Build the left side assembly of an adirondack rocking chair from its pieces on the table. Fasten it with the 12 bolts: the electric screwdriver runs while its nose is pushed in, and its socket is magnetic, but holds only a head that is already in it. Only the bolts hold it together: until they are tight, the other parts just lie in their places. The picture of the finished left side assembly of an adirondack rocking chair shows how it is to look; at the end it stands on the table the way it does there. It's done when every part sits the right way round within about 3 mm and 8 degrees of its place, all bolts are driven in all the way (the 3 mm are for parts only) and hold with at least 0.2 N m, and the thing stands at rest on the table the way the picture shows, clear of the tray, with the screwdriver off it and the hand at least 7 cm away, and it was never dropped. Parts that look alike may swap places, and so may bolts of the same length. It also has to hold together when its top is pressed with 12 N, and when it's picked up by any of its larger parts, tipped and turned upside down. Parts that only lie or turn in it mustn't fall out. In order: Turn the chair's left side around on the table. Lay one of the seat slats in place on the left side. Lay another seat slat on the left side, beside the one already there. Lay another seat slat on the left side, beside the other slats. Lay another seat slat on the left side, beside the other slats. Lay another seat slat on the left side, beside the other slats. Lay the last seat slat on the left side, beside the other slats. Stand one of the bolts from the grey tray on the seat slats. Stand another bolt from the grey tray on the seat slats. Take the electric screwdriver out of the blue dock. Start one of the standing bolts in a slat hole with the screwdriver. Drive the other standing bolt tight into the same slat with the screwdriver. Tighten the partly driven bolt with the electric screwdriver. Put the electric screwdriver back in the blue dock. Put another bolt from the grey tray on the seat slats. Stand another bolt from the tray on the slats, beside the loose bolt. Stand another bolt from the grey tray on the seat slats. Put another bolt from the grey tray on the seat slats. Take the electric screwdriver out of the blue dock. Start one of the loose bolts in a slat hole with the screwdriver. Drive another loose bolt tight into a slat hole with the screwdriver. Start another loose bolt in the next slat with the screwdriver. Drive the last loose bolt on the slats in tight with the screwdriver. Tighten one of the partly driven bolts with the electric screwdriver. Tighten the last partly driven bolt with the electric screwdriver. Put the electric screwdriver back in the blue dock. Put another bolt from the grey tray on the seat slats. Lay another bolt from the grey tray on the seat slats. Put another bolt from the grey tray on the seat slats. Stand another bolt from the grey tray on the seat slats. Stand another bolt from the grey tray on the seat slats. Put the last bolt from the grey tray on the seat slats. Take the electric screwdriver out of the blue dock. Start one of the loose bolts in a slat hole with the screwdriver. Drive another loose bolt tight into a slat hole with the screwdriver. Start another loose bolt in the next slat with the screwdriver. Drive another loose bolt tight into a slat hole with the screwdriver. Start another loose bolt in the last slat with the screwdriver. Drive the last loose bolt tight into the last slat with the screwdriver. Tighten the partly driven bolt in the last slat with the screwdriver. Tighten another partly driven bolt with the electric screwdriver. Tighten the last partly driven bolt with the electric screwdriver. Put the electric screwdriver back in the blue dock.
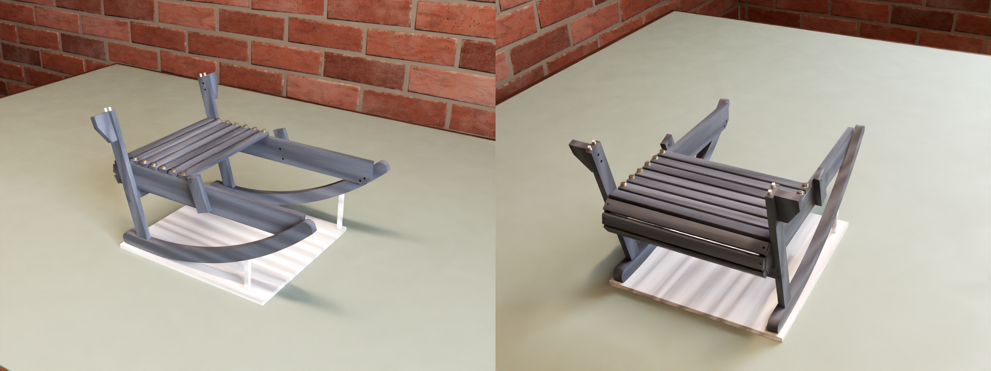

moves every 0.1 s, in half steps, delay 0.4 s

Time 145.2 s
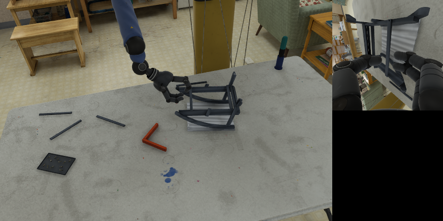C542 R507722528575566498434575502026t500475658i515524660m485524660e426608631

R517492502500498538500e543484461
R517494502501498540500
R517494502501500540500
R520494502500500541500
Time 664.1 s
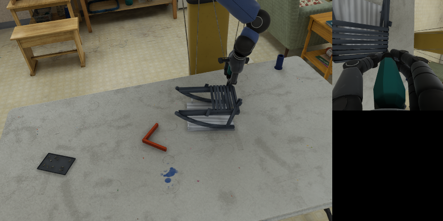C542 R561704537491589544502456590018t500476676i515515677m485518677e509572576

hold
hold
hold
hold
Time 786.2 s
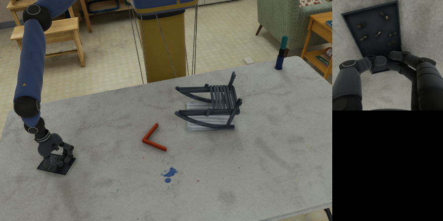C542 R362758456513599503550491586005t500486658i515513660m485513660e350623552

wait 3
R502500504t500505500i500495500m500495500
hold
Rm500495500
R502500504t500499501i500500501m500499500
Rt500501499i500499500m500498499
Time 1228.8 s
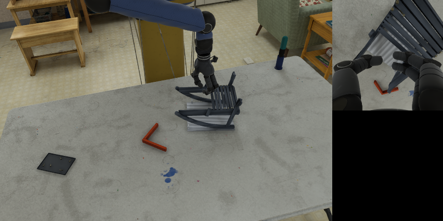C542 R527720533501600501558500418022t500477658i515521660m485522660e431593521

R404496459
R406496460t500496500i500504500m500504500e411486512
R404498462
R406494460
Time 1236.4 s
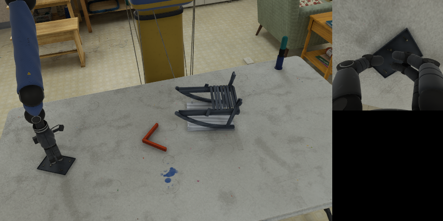C542 R353752461499600500555500416018t500479659i515520660m485520660e342599549

R510502501500468500500i500496499m500497499e514516491
R509502503500470500500t500503499i500497499m500497499e510524495
R506502503500476500500t500502500i500497500
R504498501500482500500t500502500m500497500
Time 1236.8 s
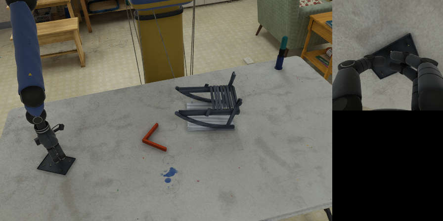C542 R354754462499600500569501428007t500485657i515514658m485514659e343600549

R506500503500488500500i500498500
R504498504500492500500t500497503i500503502m500503502
R503496503
hold
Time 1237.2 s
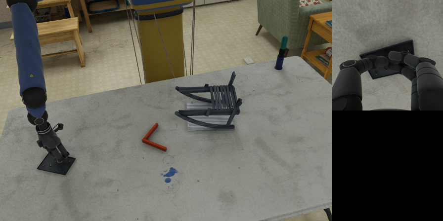C542 R355755461499600500583501444000t500488656i515511658m485511658e343601549

hold
hold
hold
hold
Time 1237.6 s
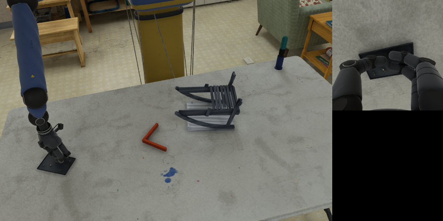C542 R356755461499600500585501448004t500486658i515512659m485512659e344601548

R502500504
R502504504
R501508501
R501510501
R501508501497500500500
R502506504
R502504504
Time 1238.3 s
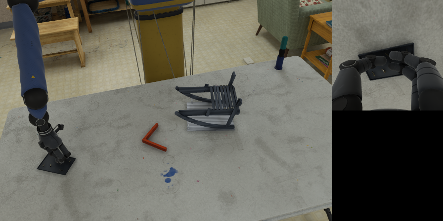C542 R356756461499600500585501448005t500486658i515513660m485513660e344602548

R503502503
hold
R500504503
Ri500501501
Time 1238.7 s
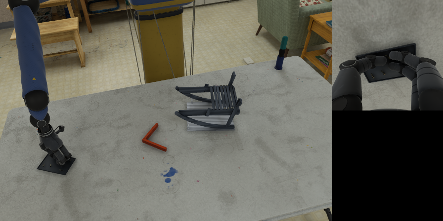C542 R356759461499600499585500448005t500486658i515513660m485513660e344603548

Rt500499501m500500501
Ri500501502
Rt500499502
hold
Ri500501502m500500501
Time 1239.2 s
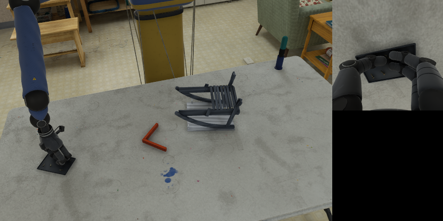C542 R356759461499600499585500448004t500486658i515513659m485513659e345604548

Rt500504501i500496501m500495501
hold
R502504504t500504500i500495500m500495500
Rt500499500i500500501m500499500
Rt500502499i500499500m500498499
Rt500504498i500497499m500497498
Rm500496498
Rt500504498i500497499
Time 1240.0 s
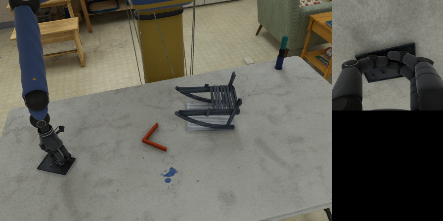C542 R356759461499600499585500448000t500490658i515508659m485508660e345604548

hold
hold
Ri500498500
hold
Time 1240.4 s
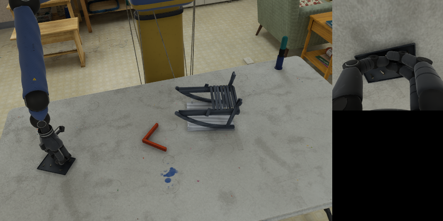C542 R356759461499600499585500448000t500492657i515506658m485506658e345604548

hold
hold
hold
hold
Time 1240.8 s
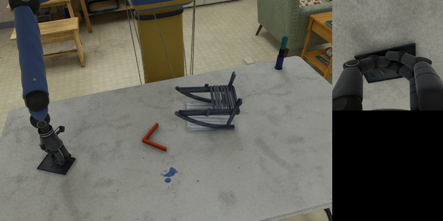C542 R356759461499600499585500448000t500493656i515505658m485505658e345604548

R500498506
R500494506
R500490506m500497499
R500486503t500503499
R500484503
R502486504i500498500
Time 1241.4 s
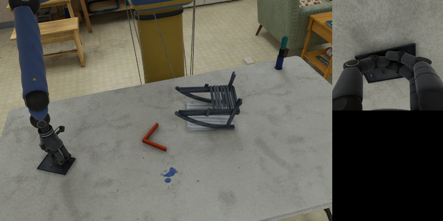C542 R356759461499600499585500448000t500493656i515505658m485505658e345604548

R503490503
Rm500497499
Rt500502499i500499499
Rm500498500
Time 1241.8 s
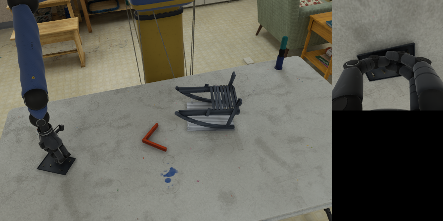C542 R356757461499600499585500448000t500494657i515504658m485505658e344603549

hold
Rm500498499
R500494503i500499500
hold
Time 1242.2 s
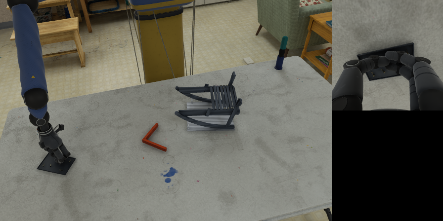C542 R356757461499600499585500448000t500493657i515504658m485505659e343602549

hold
R504496504m500497499
R513492507500496500500t500504498i500499499
R523486511500492500500
R537478516500486500500t500503498
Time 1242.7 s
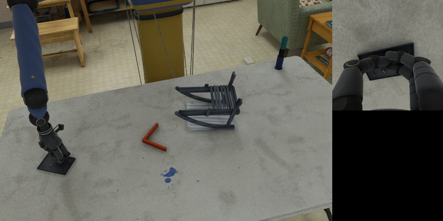C542 R356756461499600499585500448000t500493657i515504659m485505659e343602549

R553470523500478500500t500502499m500498499
R569464529500472500500
R582458533500468500500
R589456534500464500500e512470487
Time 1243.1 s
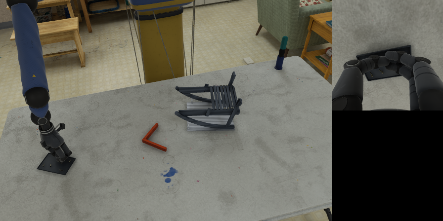C542 R358755462499600499587500450000t500494657i515504659m485505659e343601549

R589454534501464499500
R590454536503464500500
R590454539501462501500e521474484
R592454537500462500500
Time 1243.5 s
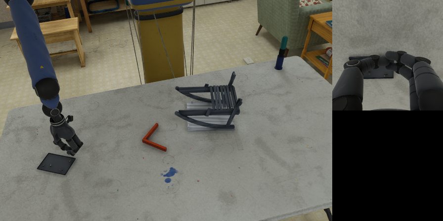C542 R373749467499600498595500469000t500494657i515504659m485505659e341595550

R590458536501464499500e526474481
R590460539501464499500
R592456537501464499500
R592456537503464500500
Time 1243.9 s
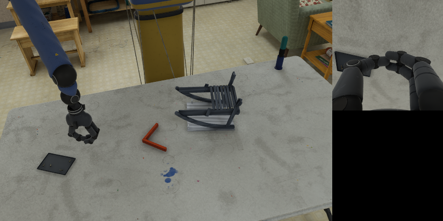C542 R392739474499600498600501497000t500494657i515504659m485505659e343587547

R593464538501462501500e535498478
R596472538500462500500
R596480538501464499500
R599486541501464499500
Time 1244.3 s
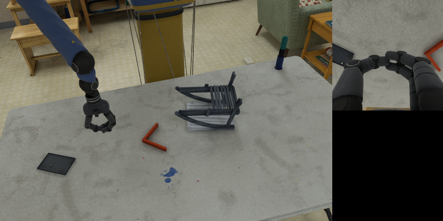C542 R410732481500600498598501521000t500494657i515504659m485505659e347581544

R600490542500464500500
R599492541500464500500
R599496541501462499500e570500470
R597498540501462499500
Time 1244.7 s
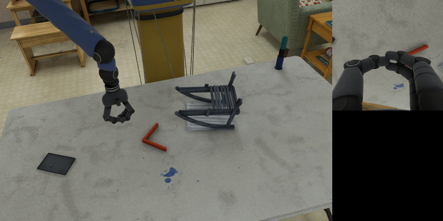C542 R433724489500600498586501551000t500494657i515504659m485505659e356579539

R599498541500464500500
R596498541500464500500e579502475
R596494538501464499500
R596494538501462499500
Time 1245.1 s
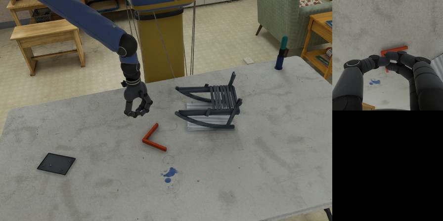C542 R455723497501600498569500573000t500494657i515504659m485505659e369579532

R599494538499462499500e587500481
R597500540500464500500
R597498540500464500500
R597498543500464500500e590504489
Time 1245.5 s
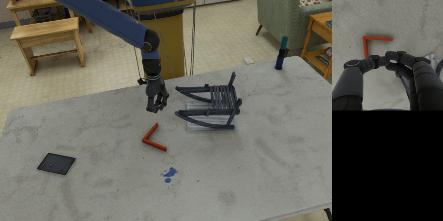C542 R476724505501600499546500589000t500494657i515504659m485505659e387579526

R597492543499464499500
R599494544500462497500
R599498544501462499500e596502500
R597494540500464500500
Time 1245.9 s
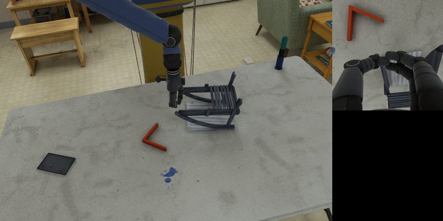C542 R498724513501600500519500598000t500494657i515504659m485505659e407579522

R597496540499464499500
R597500543499464499500
R597494540499464499500e601496516
R596496541500464500500
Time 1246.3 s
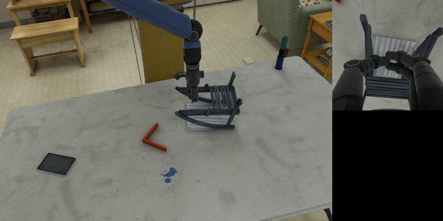C542 R520723521502600501491500600000t500494657i515504659m485505659e427578521

R589498537500468500500
R573502533499472499500
R557496524499478499500
R539496517500486497500
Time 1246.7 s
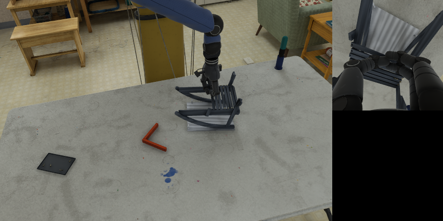C542 R541723530502600501464500593000t500494657i515504659m485505659e449577523

R524498512500492497500
R510498507500496500500
hold
hold
